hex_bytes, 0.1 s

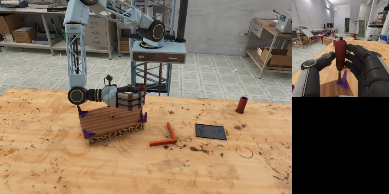R -21 501 763, 99 4 10, 10 3 -99, 29, tips 0 -27 175, 30 25 177, 0 26 177, -30 23 178. Camera 702, 1 56 83, 100 -2 0

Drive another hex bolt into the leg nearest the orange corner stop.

800800800800800800E8B800800800800800800800800800800800800
